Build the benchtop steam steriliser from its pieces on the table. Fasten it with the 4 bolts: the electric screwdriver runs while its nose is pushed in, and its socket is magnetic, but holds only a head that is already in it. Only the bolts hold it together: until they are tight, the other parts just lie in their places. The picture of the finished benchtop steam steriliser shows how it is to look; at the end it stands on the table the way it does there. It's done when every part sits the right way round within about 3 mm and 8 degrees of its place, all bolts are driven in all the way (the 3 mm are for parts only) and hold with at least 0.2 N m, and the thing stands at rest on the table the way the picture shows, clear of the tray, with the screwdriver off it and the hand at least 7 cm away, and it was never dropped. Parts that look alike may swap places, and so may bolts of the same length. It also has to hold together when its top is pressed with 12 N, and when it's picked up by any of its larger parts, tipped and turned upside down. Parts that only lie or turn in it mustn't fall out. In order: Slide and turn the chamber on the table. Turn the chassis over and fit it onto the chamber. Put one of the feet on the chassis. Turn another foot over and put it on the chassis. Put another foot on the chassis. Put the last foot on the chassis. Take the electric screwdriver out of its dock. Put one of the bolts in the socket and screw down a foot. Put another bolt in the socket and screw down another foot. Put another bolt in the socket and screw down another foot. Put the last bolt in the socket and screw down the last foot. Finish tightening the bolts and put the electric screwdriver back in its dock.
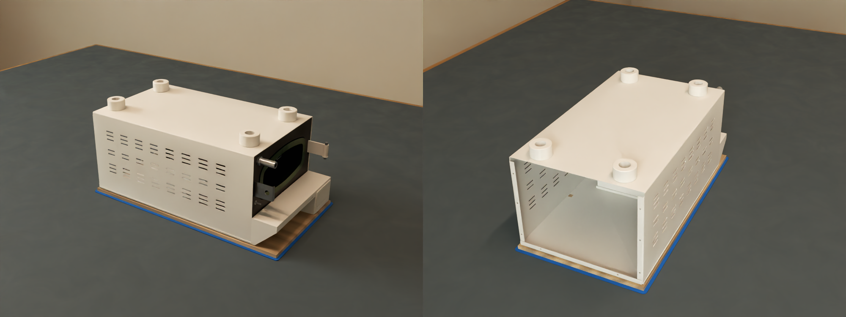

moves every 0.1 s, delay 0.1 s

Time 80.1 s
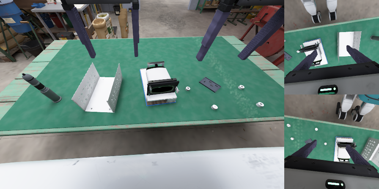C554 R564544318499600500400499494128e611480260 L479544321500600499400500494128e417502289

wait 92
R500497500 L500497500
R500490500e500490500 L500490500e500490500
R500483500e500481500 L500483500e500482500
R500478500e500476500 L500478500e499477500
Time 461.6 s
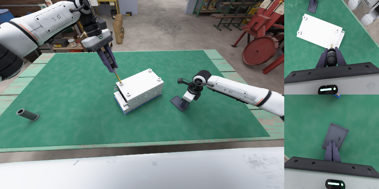C554 R572646331500600500565500576002e619561275 L463586354526596486454499411030e415530296

L498502501
L498501501
L498501501
L499501500501500502500
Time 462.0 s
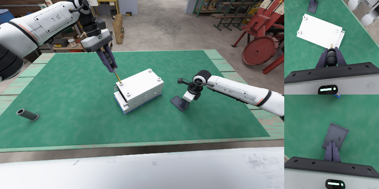C554 R572646331500600500565500576002e619561275 L462586354526595486454499411030e415530296

L501501499502500504500
L503501499502500505500
L504501498502500504500
L504502498502500504500
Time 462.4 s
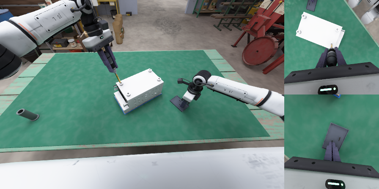C554 R572646331500600500565500576002e619561275 L463586354520597489454500411030e415529296

L505502498502500504500
L505501498502500504500
L505501498502500504500
L505502498502500503500
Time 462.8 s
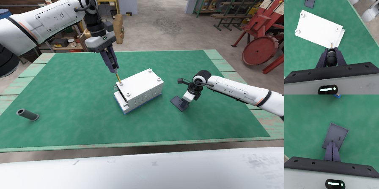C554 R572646331500600500565500576002e619561275 L465586353514599492454499411030e416528296

L505502497502500503500
L499500501499500499500
L498501502
hold
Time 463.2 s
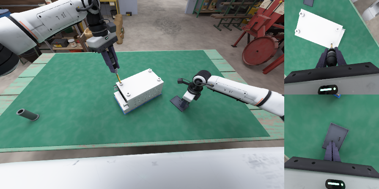C554 R572646331500600499565500576002e619561275 L465586353514599492454499411030e416528296

L501500499
hold
hold
hold
hold
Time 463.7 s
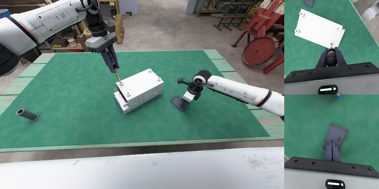C554 R572646331500600500565500576002e619561275 L465586353514599492454499411030e416528296

L501501499500500499500
L502501499500500500500
L504501498501500502500
L505501497501500503500
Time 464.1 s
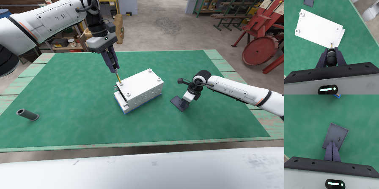C554 R572646331500600500565500576002e620561275 L465586353512599493454500411030e416528296

L505501497501501503500
L505501497501501502500
L506502496501500502500
L506502496501500502500
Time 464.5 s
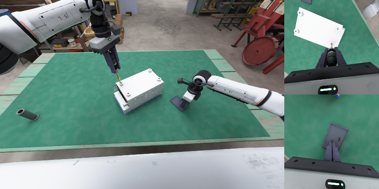C554 R572646331500600500565500576002e619561275 L467586352507600497454500411030e416526296

L505501496501500502500
L506501496500500502500
L505501498501500503500
hold
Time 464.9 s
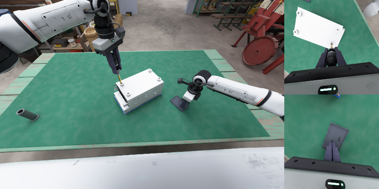C554 R572646331500600500565500576002e619561275 L469586351502600499454500411030e418525296

hold
hold
hold
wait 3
L501501501
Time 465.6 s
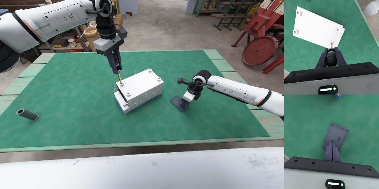C554 R572646331500600500565500576002e619561275 L469586351501600499454500411030e418525296

L501500502
hold
hold
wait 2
L500501501
